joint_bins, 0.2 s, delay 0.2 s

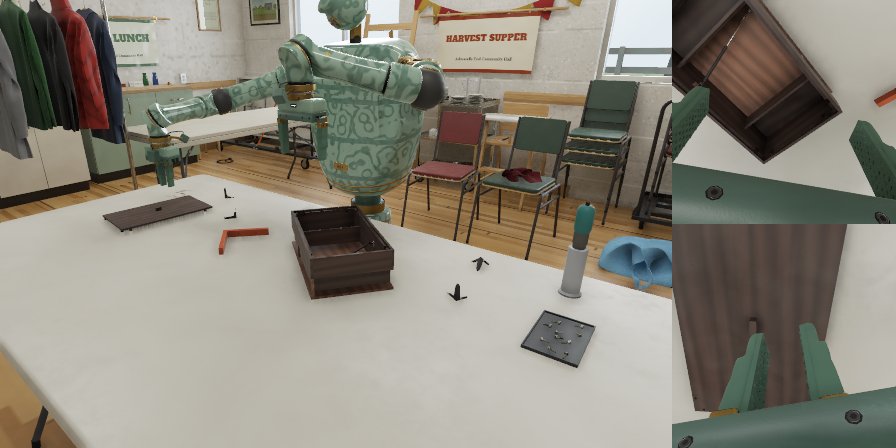R joints 71 50 -65 70 107 -107 39, 554 -409 112, -1 0 -100, -19 98 0, 25. L joints 96 37 -74 90 136 -132 101, 531 203 292, 0 0 -100, 0 -100 0, 110. Torso joints 312. Base. Camera 1269 940 515, -70 -61 -36, -65 76 -1

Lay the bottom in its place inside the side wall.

126 117 130 100 119 142 121 59 128 128 128 128 128 128 128 255 128 128 128 128
